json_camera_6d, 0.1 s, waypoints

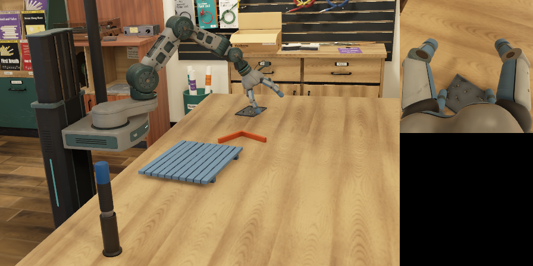R 311 -158 2221, 62 73 28, -53 66 -53, 158, tips 0 -89 158, 89 0 158, 0 88 158, -90 0 157. Base. Camera 1400, -5 -94 -32
{"arm": {"position": [0.311, -0.158, 2.221], "rotation": [0.577, -0.178, -0.797, -0.534, 0.656, -0.533], "gripper": 0.158, "thumb": [0.000, -0.089, 0.158], "index": [0.089, 0.000, 0.158], "middle": [0.000, 0.088, 0.158], "ring": [-0.090, 0.000, 0.157]}, "base": [0.000, 0.000, 0.000]}

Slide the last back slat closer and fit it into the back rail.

{"arm": {"position": [0.278, -0.139, 2.205], "rotation": [0.595, -0.177, -0.784, -0.543, 0.629, -0.555], "gripper": 0.160, "thumb": [0.000, -0.088, 0.158], "index": [0.088, 0.000, 0.158], "middle": [0.000, 0.099, 0.153], "ring": [-0.092, 0.000, 0.157]}, "base": [0.000, 0.000, 0.000]}
